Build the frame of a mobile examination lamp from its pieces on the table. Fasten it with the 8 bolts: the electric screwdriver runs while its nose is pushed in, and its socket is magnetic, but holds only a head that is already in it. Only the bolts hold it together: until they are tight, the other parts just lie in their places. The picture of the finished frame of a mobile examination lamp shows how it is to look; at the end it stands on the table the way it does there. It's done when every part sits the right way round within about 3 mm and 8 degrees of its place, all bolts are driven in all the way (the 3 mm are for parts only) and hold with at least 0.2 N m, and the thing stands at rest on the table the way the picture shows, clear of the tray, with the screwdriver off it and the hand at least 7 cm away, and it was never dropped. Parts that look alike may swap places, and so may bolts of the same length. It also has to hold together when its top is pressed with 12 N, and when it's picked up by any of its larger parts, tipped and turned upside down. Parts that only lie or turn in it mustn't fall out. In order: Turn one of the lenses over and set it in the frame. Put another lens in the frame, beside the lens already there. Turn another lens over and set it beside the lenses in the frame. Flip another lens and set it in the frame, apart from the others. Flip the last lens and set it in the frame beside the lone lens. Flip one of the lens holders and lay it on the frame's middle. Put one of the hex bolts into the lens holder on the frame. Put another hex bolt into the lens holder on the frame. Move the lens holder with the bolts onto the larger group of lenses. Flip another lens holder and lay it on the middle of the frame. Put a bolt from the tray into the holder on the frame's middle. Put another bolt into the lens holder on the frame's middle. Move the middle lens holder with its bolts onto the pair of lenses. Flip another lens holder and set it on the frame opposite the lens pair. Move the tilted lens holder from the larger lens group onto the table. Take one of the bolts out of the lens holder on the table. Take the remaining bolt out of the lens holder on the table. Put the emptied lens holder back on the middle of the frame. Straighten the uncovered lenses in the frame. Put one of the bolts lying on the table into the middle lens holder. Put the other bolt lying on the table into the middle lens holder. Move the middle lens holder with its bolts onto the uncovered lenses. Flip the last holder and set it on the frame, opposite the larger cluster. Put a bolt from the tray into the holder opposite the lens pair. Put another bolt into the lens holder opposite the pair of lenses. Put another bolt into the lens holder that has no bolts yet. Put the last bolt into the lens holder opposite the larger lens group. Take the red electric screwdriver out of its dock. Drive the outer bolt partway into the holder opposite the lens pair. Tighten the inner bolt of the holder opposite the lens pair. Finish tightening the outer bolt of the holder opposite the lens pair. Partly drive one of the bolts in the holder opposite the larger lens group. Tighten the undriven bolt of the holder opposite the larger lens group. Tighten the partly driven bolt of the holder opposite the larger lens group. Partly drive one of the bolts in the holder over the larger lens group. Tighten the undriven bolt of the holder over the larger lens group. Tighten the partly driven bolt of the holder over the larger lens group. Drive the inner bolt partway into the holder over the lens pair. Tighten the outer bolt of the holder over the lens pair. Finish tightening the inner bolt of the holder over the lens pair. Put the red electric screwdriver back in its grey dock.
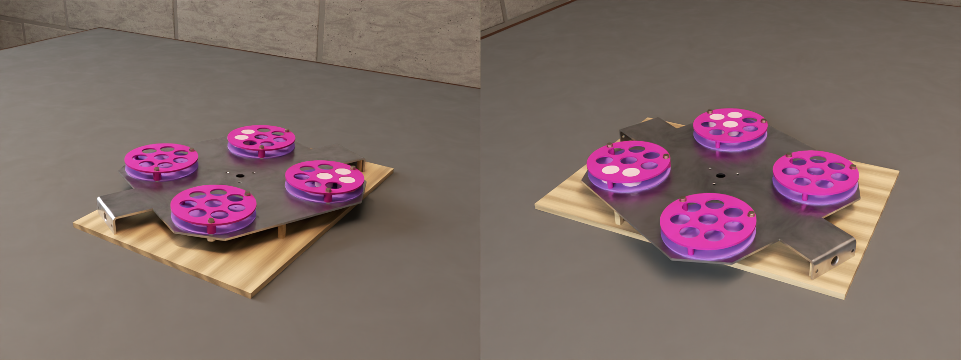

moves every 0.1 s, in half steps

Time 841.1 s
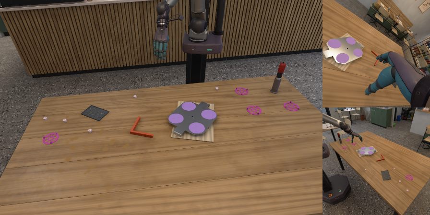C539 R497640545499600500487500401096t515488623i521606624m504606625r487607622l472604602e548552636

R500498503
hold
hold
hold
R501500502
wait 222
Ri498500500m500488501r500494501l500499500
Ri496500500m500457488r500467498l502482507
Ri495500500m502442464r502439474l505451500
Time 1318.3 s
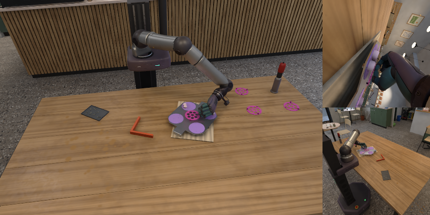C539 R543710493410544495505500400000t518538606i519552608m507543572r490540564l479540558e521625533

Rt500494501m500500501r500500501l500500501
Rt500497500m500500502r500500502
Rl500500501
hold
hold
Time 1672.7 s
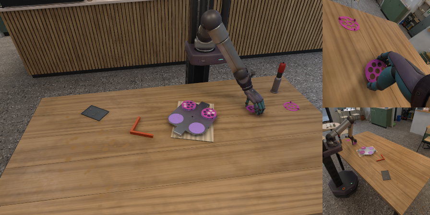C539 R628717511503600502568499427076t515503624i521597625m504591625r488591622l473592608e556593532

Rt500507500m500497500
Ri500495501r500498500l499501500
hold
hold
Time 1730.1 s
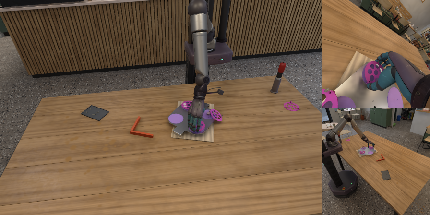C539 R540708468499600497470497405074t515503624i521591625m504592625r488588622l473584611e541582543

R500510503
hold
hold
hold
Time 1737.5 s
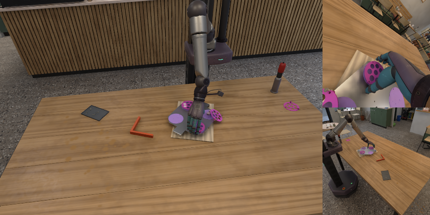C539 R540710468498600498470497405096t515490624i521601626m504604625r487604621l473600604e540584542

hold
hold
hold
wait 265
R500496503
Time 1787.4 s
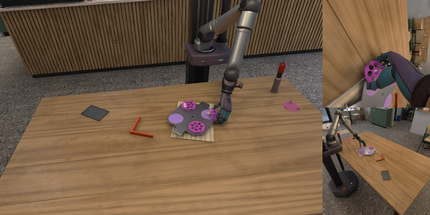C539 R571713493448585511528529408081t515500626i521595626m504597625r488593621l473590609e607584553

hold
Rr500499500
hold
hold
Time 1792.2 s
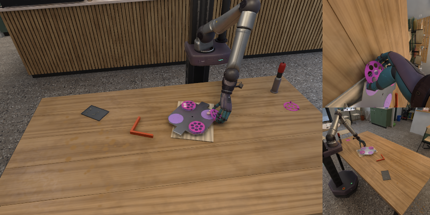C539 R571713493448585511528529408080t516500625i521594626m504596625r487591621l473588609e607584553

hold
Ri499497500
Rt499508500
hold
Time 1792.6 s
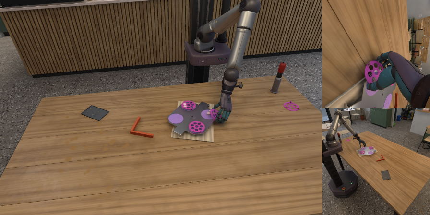C539 R571713493448585511528529408080t516500625i521594626m504596625r487591621l473588609e607584553

Ri500497500
Rt500507501
R498498501
R500494500
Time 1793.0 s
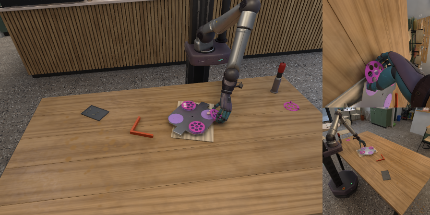C539 R571713493448585511528529408080t515500625i521594625m504596625r487591621l473588609e607584553

R500490500
R503486500
R503482500
R504478502
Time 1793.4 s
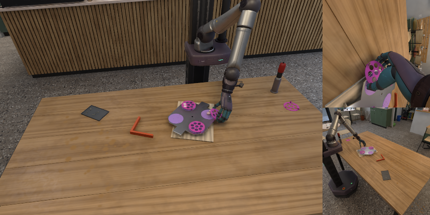C539 R571711493448585511528528408080t515500625i521594625m504596625r487591621l473589609e608584554

R506478501
R510478503
R515482504500498500500
R523486508499494498500
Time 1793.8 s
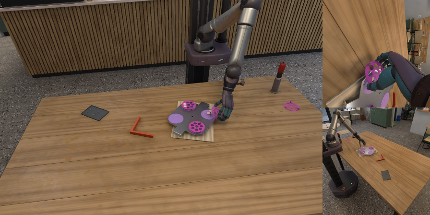C539 R573708493448585511528528408080t515500625i521594625m504596625r487591621l473589609e610582557

R533490511498490497500
R541496515497486492500
R550502518496482488500r501499500
R555506522495480484500
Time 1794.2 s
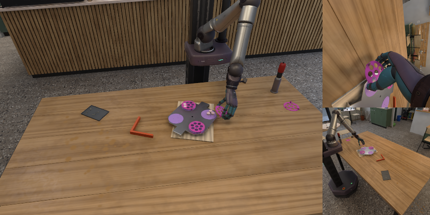C539 R579707494450587506535526410080t515500625i521594625m504596625r488591621l473589609e608579559

R558506522495476479500
R559506524497474475500
R559506524498472470500
R558504522500472463500
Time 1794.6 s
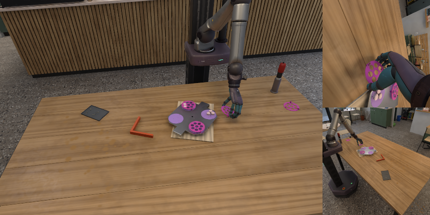C539 R588709497459591499547521414080t515500625i521594625m504596625r488591621l473589609e593574555

R556502519501472460500
R555500517504472458500
R551500515507472458500
R547500513508474460500
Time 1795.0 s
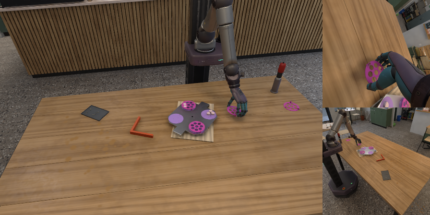C539 R599710500480598496565510424080t515500625i521594625m504596625r488591621l473589609e567574546

R538500512506478464500
R531500509505482469500
R522500506505486476500
R514500505505490484500
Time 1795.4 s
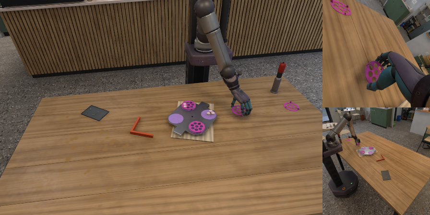C539 R605711502498600497573500432080t515500625i521594625m504596625r488591621l473590609e547582542

R505500504503494490500
R502500503r499499500
hold
hold
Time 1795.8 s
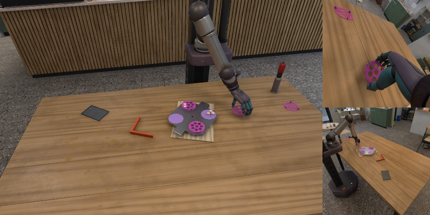C539 R606711502502600499575498434080t515500625i521594625m504596625r487591621l473590609e541585541

hold
hold
Rr500498501
hold
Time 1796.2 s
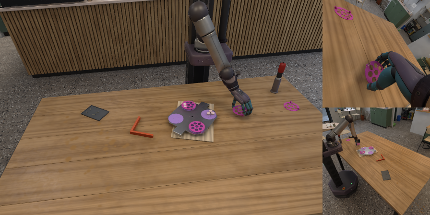C539 R606711502502600499575498434080t515500625i521594625m504596625r487590621l473590609e541585541

hold
Rr501500500
hold
hold
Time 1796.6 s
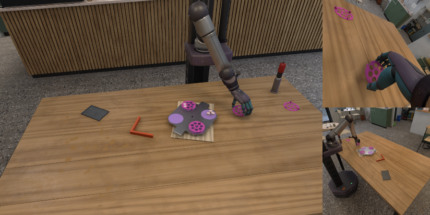C539 R606711502502600499575498434080t515500625i521594625m504596625r488590622l473590609e541585541

hold
Rr499500500
hold
hold
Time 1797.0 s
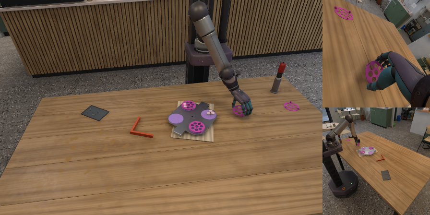C539 R606711502502600499575498434080t515500625i521594625m504596625r487591622l473590609e541585541

Rr500499500
hold
hold
hold
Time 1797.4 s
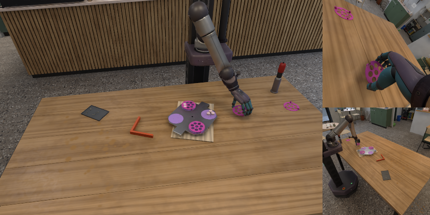C539 R606711502502600499575498434080t515500625i521594625m504596625r487590622l473590609e541585541

hold
hold
hold
hold
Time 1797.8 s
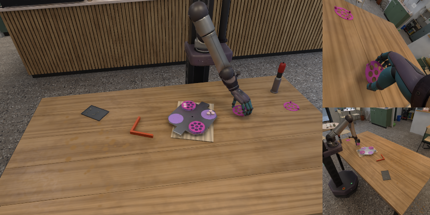C539 R606711502502600499575498434080t515500625i521594625m504596625r487590622l473590609e541585541

hold
Ri500497501
hold
hold
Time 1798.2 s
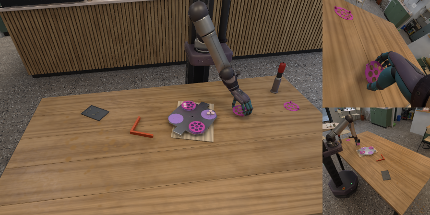C539 R606711502502600499575498434080t515500625i521594626m504596625r487590622l473590609e541585541

hold
hold
hold
hold
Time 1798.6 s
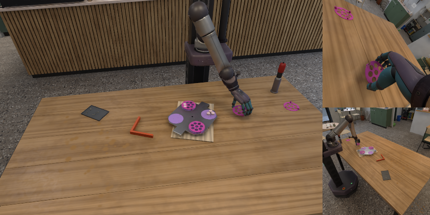C539 R606711502502600499575498434080t515500625i521594626m504596625r487590622l473590609e541585541

hold
hold
hold
hold
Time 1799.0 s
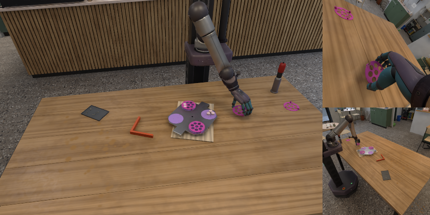C539 R606711502502600499575498434080t515500625i521594626m504596625r487590622l473590609e541585541

hold
hold
hold
hold
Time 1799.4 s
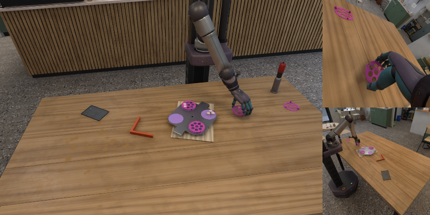C539 R606711502502600499575498434080t515500625i521594626m504596625r487590622l473590609e541585541

hold
hold
hold
hold
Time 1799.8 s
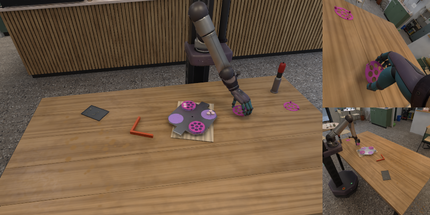C539 R606711502502600499575498434080t515500625i521594626m504596625r487590622l473590609e541585541

hold
hold
hold
R500502503497500502500
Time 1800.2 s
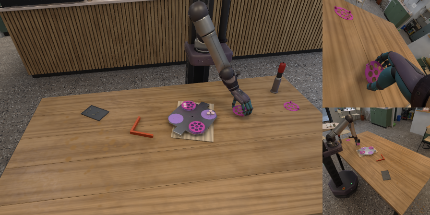C539 R606711502502600499575498434080t515500625i521594626m504596625r487590622l473590609e541585541

R501508502494500505500
R502516503489500508500
R502520503487500509500i500497500
R501522504489500508500
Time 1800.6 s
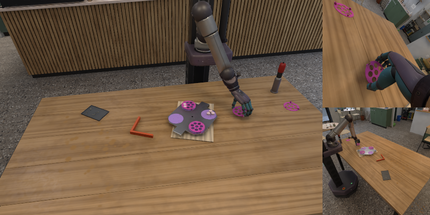C539 R606713502498600495575498434080t515500625i521594626m504596625r487590622l473590609e546584540

R500522503492500506500
R498518501
R498514501
R498510501
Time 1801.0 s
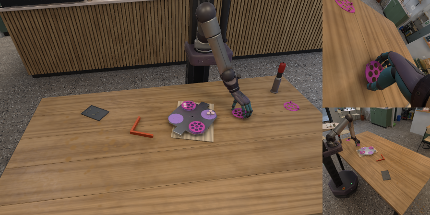C539 R606716502496600491575497434080t515500625i521594625m504596625r487590622l473590609e550586538

hold
hold
hold
hold
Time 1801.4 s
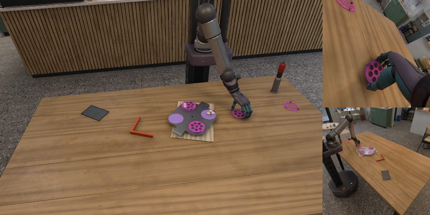C539 R606717502496600491575497434080t515500625i521594625m504596625r487590622l473590609e550586537

hold
hold
hold
hold
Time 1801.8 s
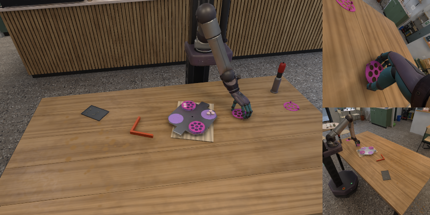C539 R606717502496600491575497434080t515500625i521594625m504596625r487590622l473590609e550586537

hold
hold
hold
hold
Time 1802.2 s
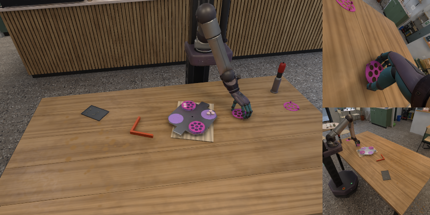C539 R606717502496600491575497434080t515500625i521594625m504596625r487590622l473590609e550586537

Rt500504500i500498500m500498500l500501500
Rt500501500i500499500m500499500l500501500
Rt500498500i500502500m500502500r500502500l500502499
Rt500496500i500504500m500504500r500505500l500503499
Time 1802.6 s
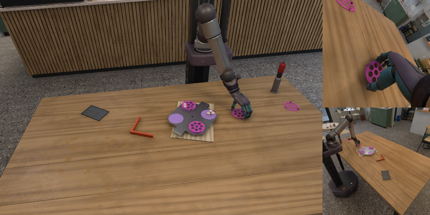C539 R606717502496600491575497434082t515499625i521595625m504597625r487590622l473590609e550586537

Rt500493500i500506501m500508500r500510500l499510496
Rt500494499m500505500r500509500l500509496
Rt500496499i500504500r500508500l500508496
hold
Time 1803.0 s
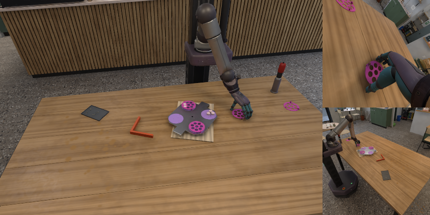C539 R606717502496600491575497434096t515492624i522602625m503603625r487602622l473600605e550586537

hold
hold
hold
hold
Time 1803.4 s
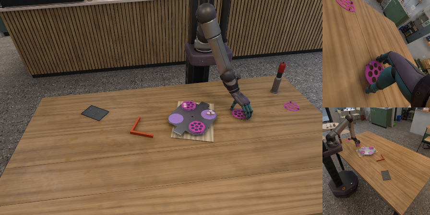C539 R606717502496600491575497434096t515491624i522602626m503603625r487604622l472602603e550586537

hold
hold
hold
hold
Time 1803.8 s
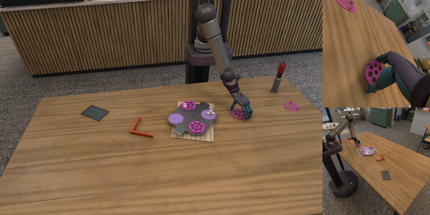C539 R606717502496600491575497434096t515491624i522602626m503603625r487604622l472602603e550586537

hold
hold
hold
hold
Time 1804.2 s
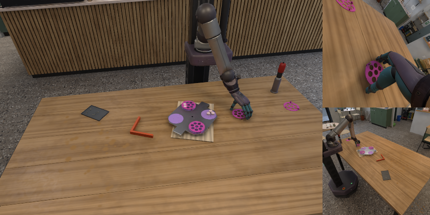C539 R606717502496600491575497434096t515491624i522602626m503603625r487604622l472602603e550586537

R500494500
R500486500
R500474500
R500464503
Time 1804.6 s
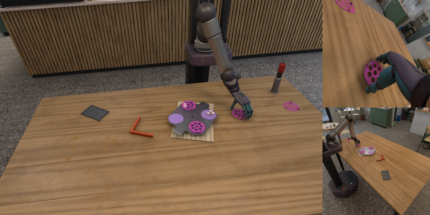C539 R606716502496600491575497434096t515491624i522602626m503603625r487604622l472602603e550585538

R500458503
R498456501
R498462501
R500470503
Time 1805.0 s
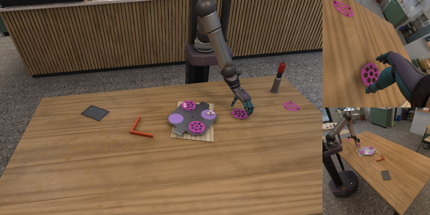C539 R606709502496599491575497434096t515491624i522602626m503603625r487604622l472602603e550580543

hold
hold
hold
hold
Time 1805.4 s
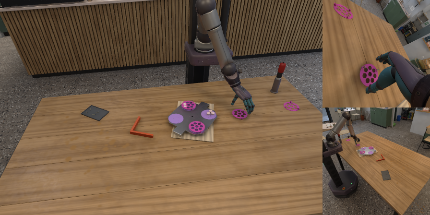C539 R606707502496600491575497434096t515491624i522602626m503603625r487604622l472602603e550578544

hold
hold
hold
hold
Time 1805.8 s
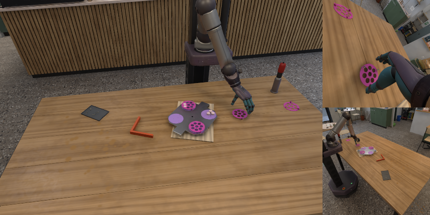C539 R606707502496600491575497434096t515491624i522602626m503603625r487604622l472602603e550578544

hold
hold
hold
hold
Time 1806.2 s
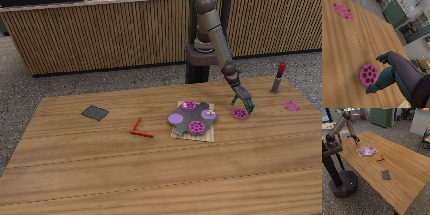C539 R606707502496600491575497434096t515491624i522602626m503603625r487604622l472602603e550578544

hold
hold
R498498501
hold
